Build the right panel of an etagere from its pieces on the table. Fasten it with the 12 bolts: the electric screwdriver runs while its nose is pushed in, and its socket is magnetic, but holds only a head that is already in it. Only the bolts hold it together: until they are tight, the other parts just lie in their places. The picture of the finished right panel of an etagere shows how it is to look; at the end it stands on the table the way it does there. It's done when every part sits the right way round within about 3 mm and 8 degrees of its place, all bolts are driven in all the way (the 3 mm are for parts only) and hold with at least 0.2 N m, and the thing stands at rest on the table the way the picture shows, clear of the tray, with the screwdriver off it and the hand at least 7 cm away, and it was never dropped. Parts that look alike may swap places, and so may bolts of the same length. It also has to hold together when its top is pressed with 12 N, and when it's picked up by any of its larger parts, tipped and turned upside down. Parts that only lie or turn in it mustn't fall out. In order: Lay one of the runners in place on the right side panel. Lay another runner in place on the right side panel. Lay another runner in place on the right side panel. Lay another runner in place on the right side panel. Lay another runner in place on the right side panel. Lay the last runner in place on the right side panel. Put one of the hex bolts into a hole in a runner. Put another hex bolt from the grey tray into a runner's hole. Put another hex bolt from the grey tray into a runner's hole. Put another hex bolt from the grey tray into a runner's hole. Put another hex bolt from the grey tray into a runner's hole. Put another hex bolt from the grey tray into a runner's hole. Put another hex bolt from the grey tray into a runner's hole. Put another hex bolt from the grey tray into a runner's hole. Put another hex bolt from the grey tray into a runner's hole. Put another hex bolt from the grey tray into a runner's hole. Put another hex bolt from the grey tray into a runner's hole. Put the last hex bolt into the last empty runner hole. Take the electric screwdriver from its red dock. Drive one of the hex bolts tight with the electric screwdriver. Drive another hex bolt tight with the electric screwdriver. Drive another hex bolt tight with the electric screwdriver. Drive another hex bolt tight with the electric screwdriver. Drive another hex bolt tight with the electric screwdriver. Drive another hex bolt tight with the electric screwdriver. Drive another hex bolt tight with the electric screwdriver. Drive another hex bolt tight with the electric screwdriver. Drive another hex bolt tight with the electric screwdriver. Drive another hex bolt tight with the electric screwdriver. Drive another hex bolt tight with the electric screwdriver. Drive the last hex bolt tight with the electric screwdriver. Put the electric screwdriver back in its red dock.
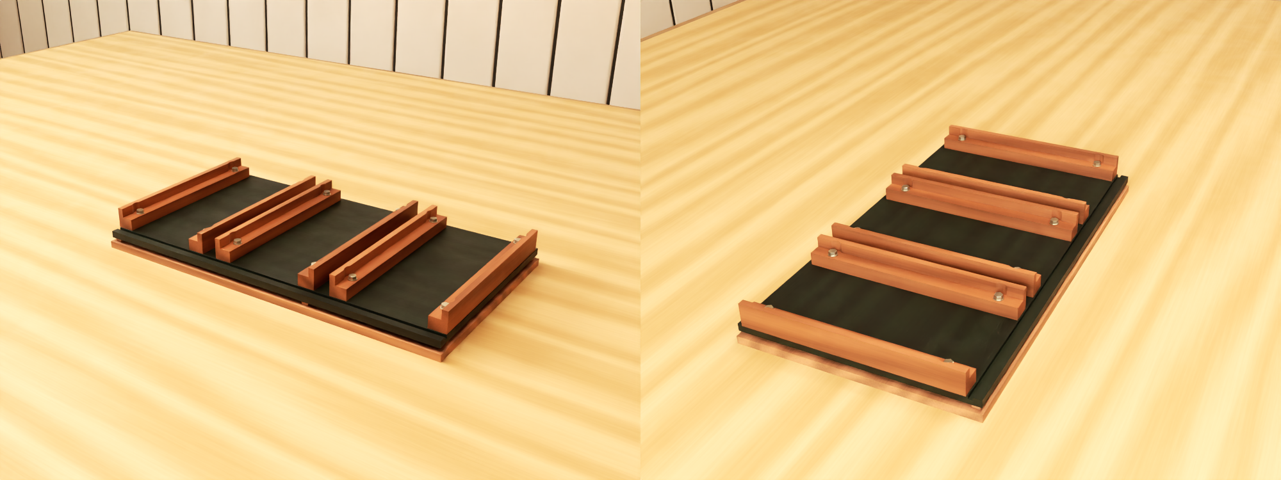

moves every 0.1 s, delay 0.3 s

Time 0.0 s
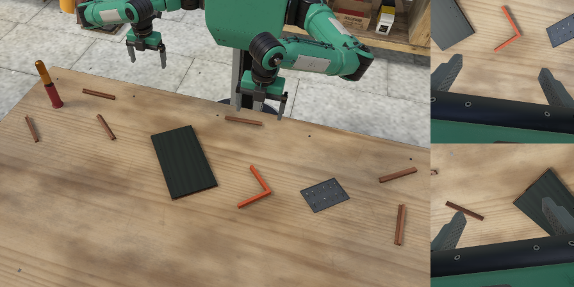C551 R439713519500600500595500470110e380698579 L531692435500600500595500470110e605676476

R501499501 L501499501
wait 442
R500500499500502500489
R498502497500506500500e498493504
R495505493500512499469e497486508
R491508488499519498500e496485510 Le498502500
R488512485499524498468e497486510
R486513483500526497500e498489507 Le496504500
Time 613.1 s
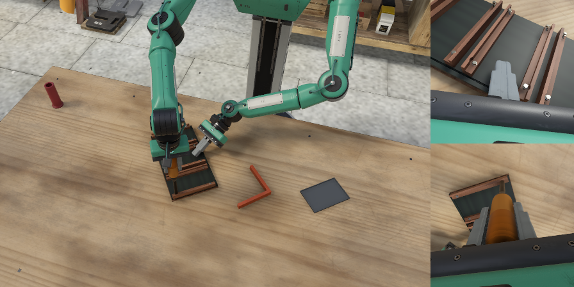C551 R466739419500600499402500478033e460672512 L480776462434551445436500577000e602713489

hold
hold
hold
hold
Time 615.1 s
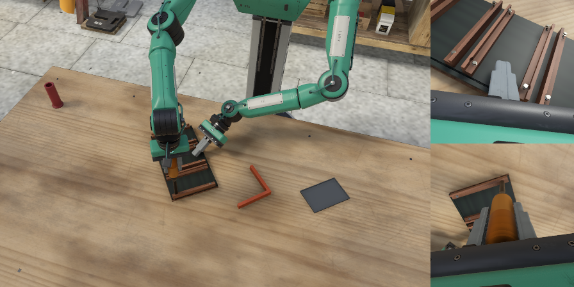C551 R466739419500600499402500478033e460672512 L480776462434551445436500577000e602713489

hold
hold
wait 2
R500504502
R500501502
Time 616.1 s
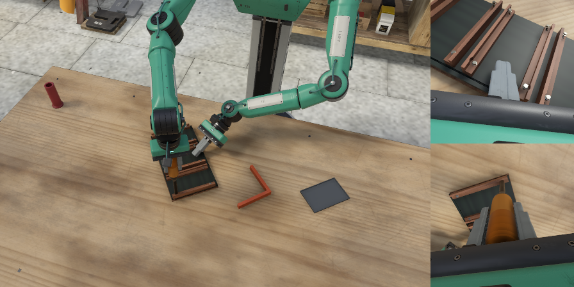C551 R466738419500600499402500478033e459672512 L480776462434551445436500577000e602713489

R495485516
R491490528e464509520
R488494535
R489496534
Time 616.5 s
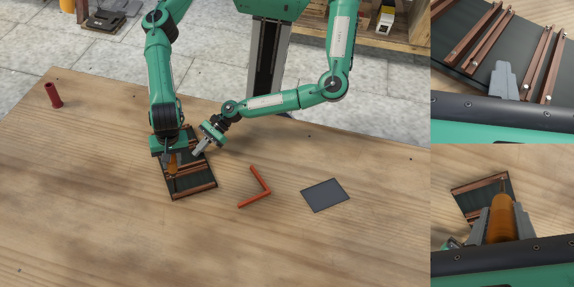C551 R465734421500600499402500478033e455671514 L479776462434551445436500577000e602713489

R492498528
R496500518
R498501511
hold
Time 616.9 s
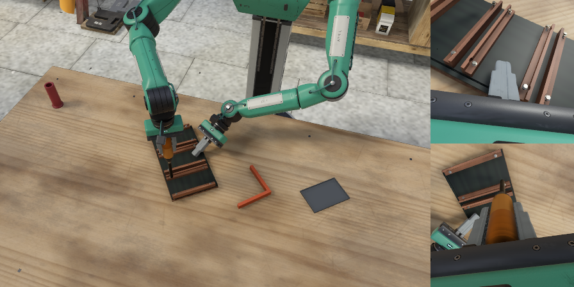C551 R461732433500600499402500478033e438675524 L479776462434551445436500577000e602712489

hold
hold
hold
hold
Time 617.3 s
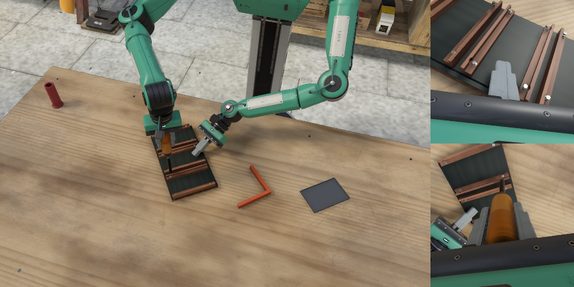C551 R459733439500600499402500478033e433676529 L479776462434551445436500577000e602712489

hold
hold
hold
hold
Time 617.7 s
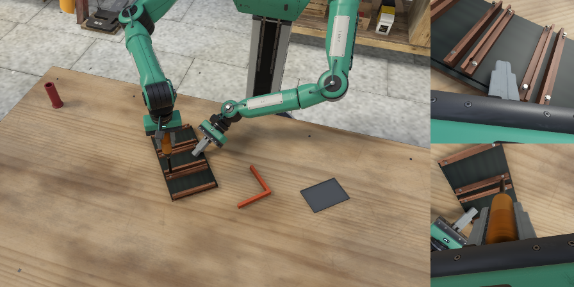C551 R459733439500600499402500478033e433676529 L479776462434551445436500577000e602712489

hold
hold
hold
hold
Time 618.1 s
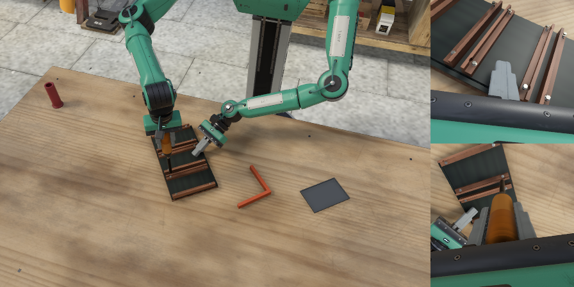C551 R460733439500600499402500478033e433676529 L479776462434551445436500577000e602712489

hold
hold
hold
hold
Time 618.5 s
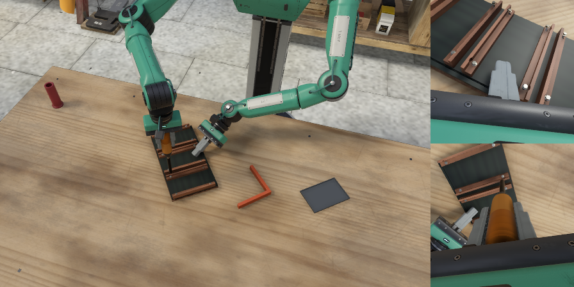C551 R460733439500600499402500478033e433676529 L479776462434551445436500577000e602712489

hold
hold
hold
hold
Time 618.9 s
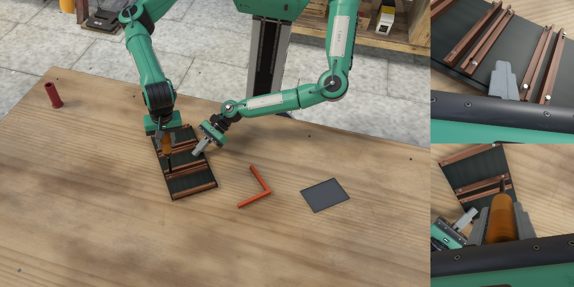C551 R460733439500600499402500478033e433676529 L479776462434551445436500577000e602712489

hold
hold
hold
hold
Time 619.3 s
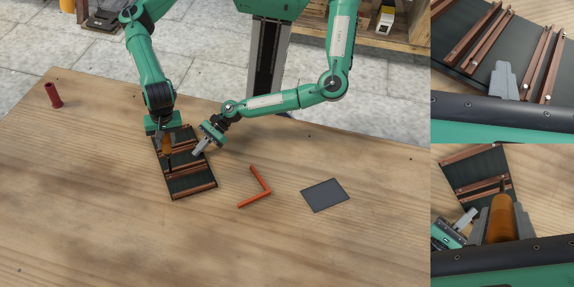C551 R460733439500600499402500478033e433676529 L479776462434551445436500577000e602712489

hold
hold
hold
hold
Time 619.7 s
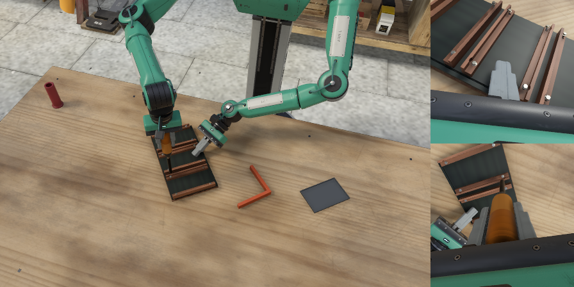C551 R460733439500600499402500478033e433676529 L479776462434551445436500577000e602712489

hold
hold
hold
hold
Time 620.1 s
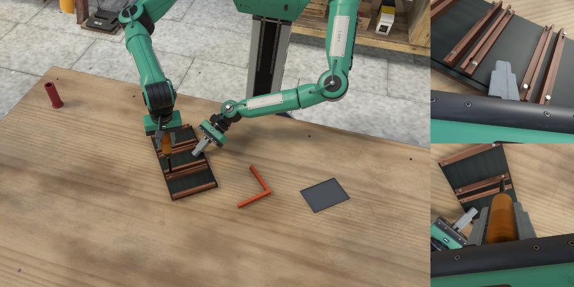C551 R460733439500600499402500478033e433676529 L479776462434551445436500577000e602712489

hold
hold
hold
hold
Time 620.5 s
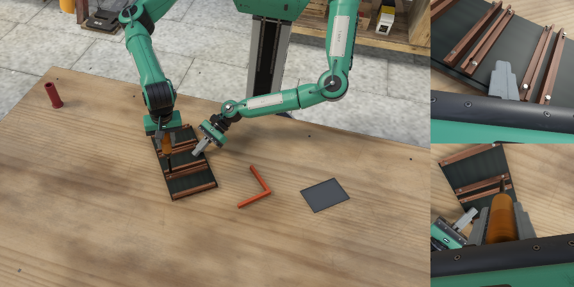C551 R460733439500600499402500478033e433676529 L479776462434551445436500577000e602712489

hold
hold
hold
R500500498
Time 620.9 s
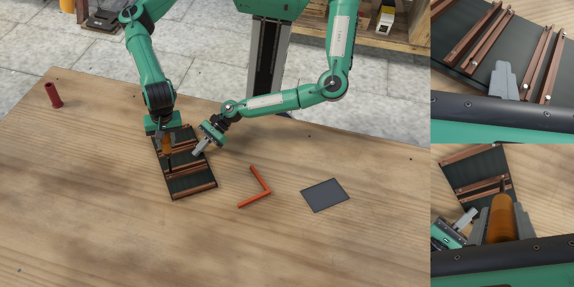C551 R460733439500600499402500478033e433676529 L479776462434551445436500577000e602712489

R500503493
R500504493
R500504496
R500503499
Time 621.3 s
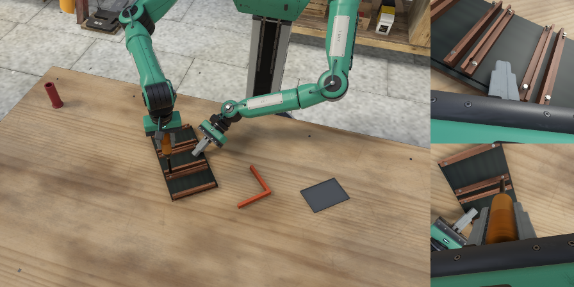C551 R459733438500600499402500478033e434676528 L479776462434551445436500577000e602712489

R501502500
R501501501
R500501502
R500501502
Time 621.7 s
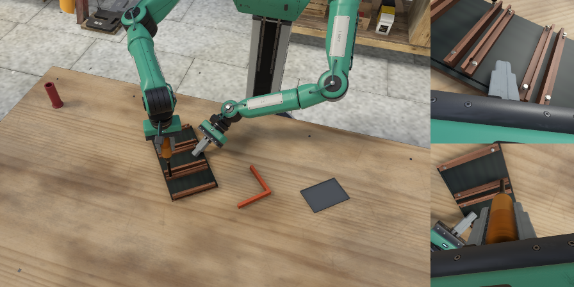C551 R459735436500600500402500478033e436676527 L479776462434551445436500577000e602712489

R500501501
hold
hold
hold
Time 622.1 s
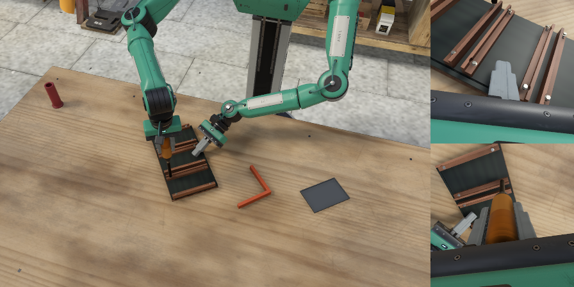C551 R459736437500600499402500478033e435677527 L479776462434551445436500577000e602712489

hold
hold
hold
hold
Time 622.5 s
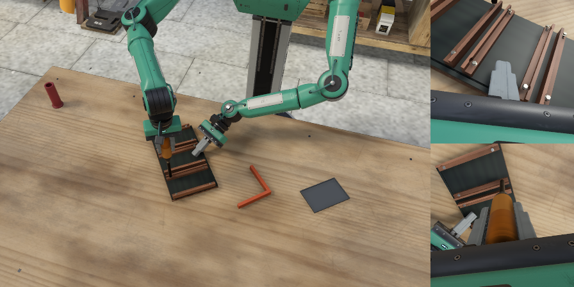C551 R459736436500600499402500478033e435677527 L479776462434551445436500577000e602712489

hold
R500501502
hold
R500502502
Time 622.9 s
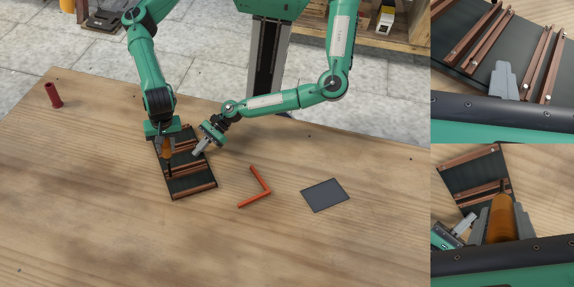C551 R459736436500600499402500478033e435677527 L479776462434551445436500577000e602712489

R500503501
R500504501
R501505502
R500505502
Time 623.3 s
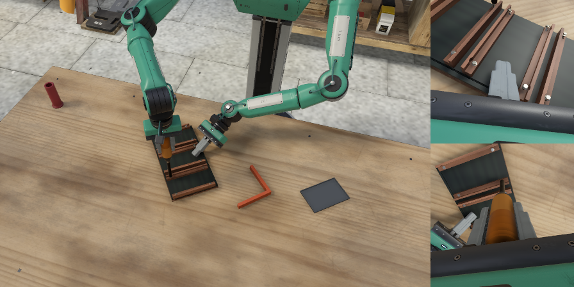C551 R459736437500600498402500478033e435677528 L479776462434551445436500577000e602712489

R500506502
hold
R500505501
hold
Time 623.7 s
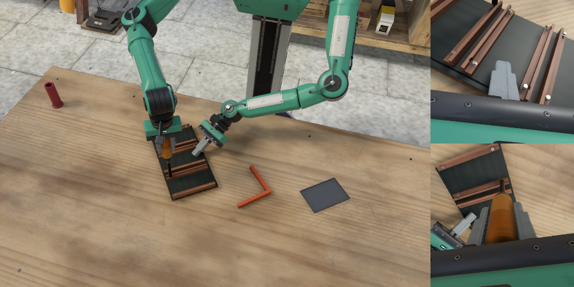C551 R459737437500600499402500478033e435677528 L479776462434551445436500577000e602712489

R500505501
hold
hold
hold
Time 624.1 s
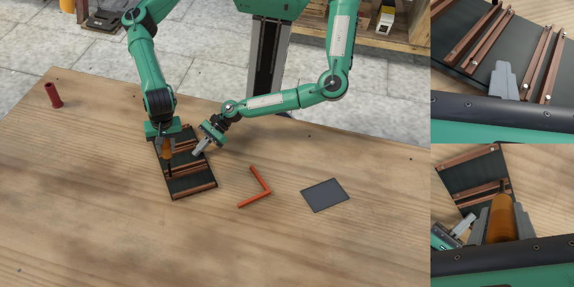C551 R459737437500600499402500478033e435678528 L479776462434551445436500577000e602712489

hold
hold
hold
hold
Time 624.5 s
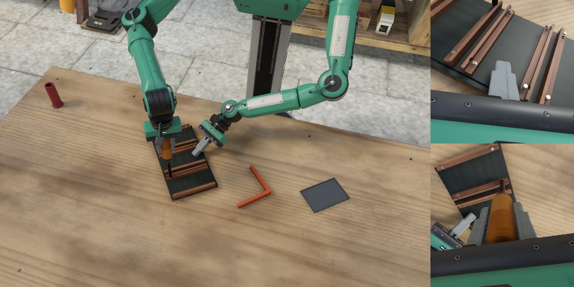C551 R459738437500600499402500478033e435678527 L479776462434551445436500577000e602712489

hold
R500505501
hold
hold
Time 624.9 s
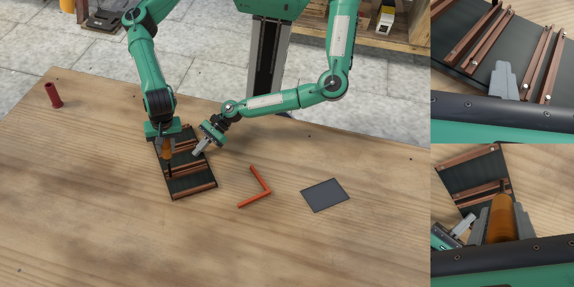C551 R459738437500600499402500478033e435678527 L479776462434551445436500577000e602712489

R500505501
hold
hold
hold
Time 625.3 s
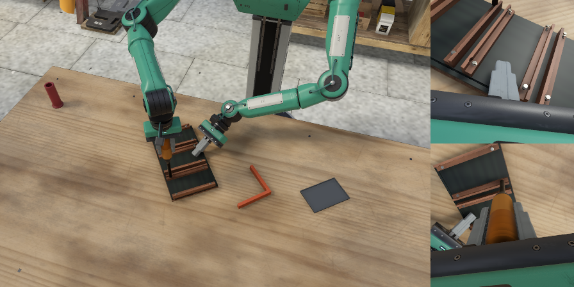C551 R459738437500600499402500478033e435678527 L479776462434551445436500577000e602712489

R501505502
hold
R500505501
hold
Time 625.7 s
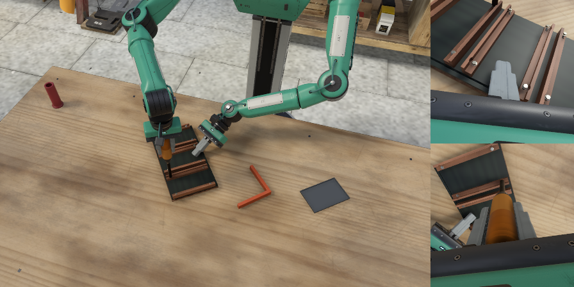C551 R459738437500600499402500478033e435678528 L479776462434551445436500577000e602712489

hold
hold
hold
hold
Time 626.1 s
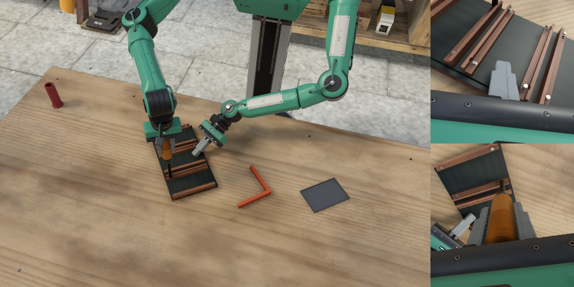C551 R459738437500600499402500478033e435678528 L480776462434551445436500577000e602712489

hold
hold
hold
R500505501
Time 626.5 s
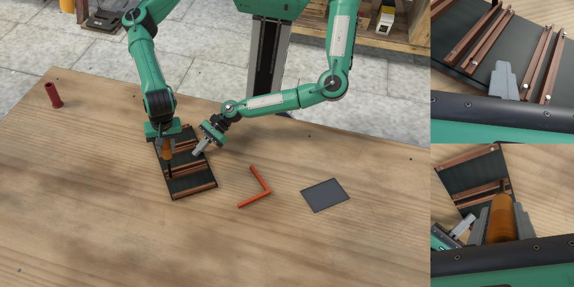C551 R459738437500600499402500478033e435678528 L480776462434551445436500577000e602712489

hold
hold
hold
R500505501
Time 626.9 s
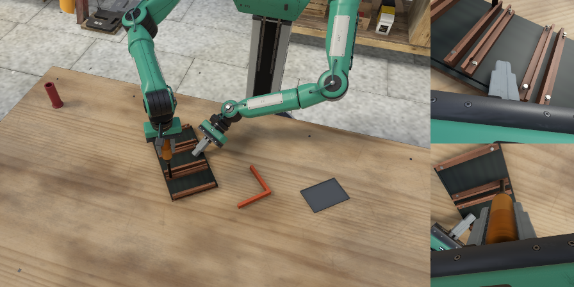C551 R459739437500600499402500478033e435678528 L480776462434551445436500577000e602712489

hold
hold
R501505501
hold
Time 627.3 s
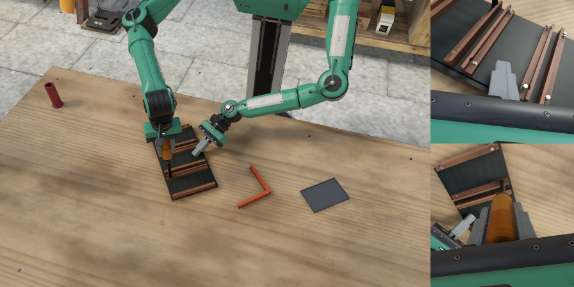C551 R459739437500600499402500478033e436678528 L480776462434551445436500577000e602712489

R500505501
R500505501
hold
R501505501
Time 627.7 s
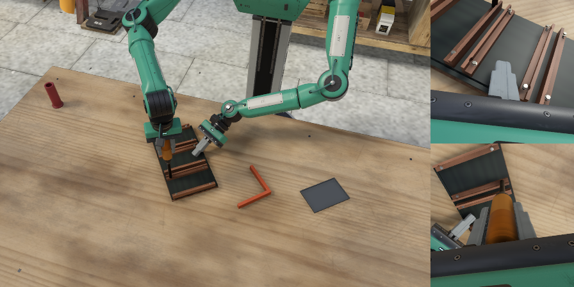C551 R459739437500600499402500478033e436678527 L480776462434551445436500577000e602712489

R500505501
hold
hold
hold
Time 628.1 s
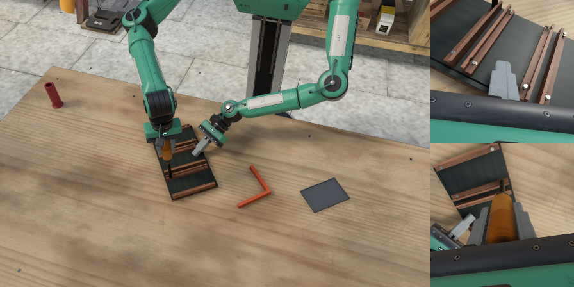C551 R459739437500600499402500478033e436678527 L480776462434551445436500577000e602712489

hold
hold
hold
hold
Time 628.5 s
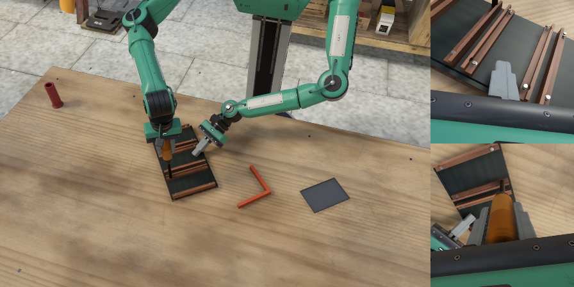C551 R459739437500600499402500478033e436678527 L480776462434551445436500577000e602712489

hold
R501504501
R501502501
R501498500
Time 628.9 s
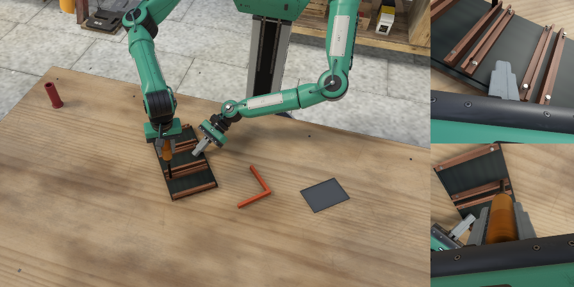C551 R459739437500600499402500478033e436678527 L480776462434551445436500577000e602712489

R500493500
R500490501
R500485503
R499485510
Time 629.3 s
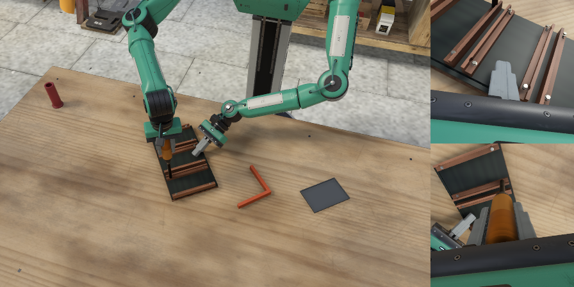C551 R459738437500600499402500478033e436678527 L479776462434551445436500577000e602712489

R496488518
R495493522
R495497519
R497499512
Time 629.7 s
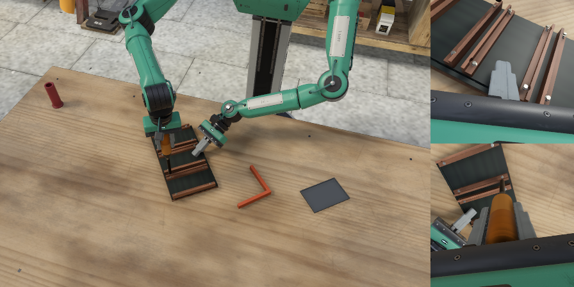C551 R459733440500600499402500478033e433676529 L479776462434551445436500577000e602712489

R500500505
hold
R501499500
hold
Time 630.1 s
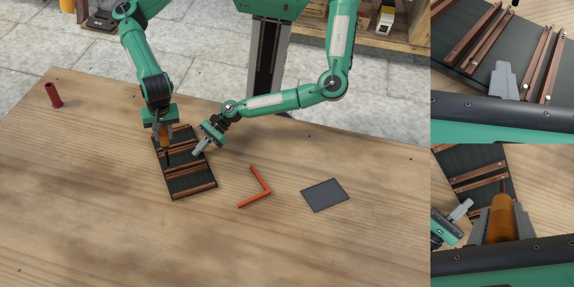C551 R457732446500600499402500478033e427677535 L479776462434551445436500577000e602712489

hold
hold
hold
hold
hold
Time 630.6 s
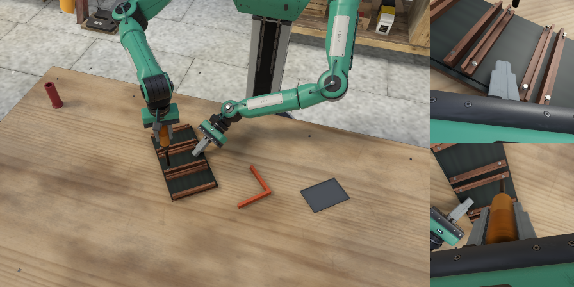C551 R457733447500600499402500478033e426677535 L479776462434551445436500577000e602712489

hold
hold
hold
hold
hold
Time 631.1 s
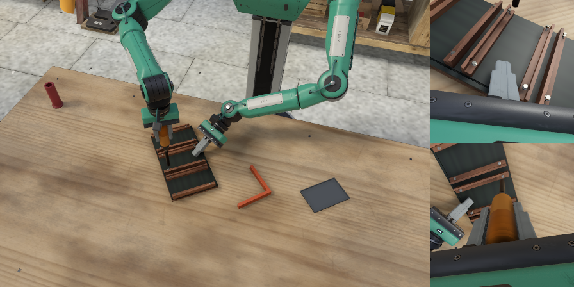C551 R457733447500600499402500478033e426677535 L479776462434551445436500577000e602712489

hold
hold
hold
hold
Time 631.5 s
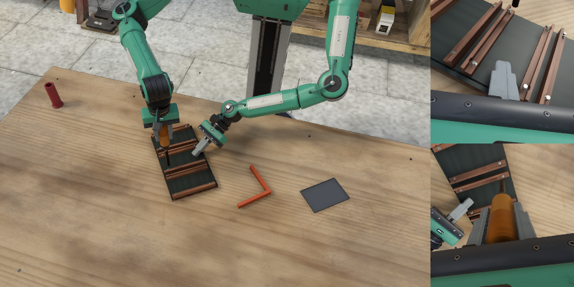C551 R457733447500600499402500478033e426677535 L479776462434551445436500577000e602712489

hold
hold
hold
hold
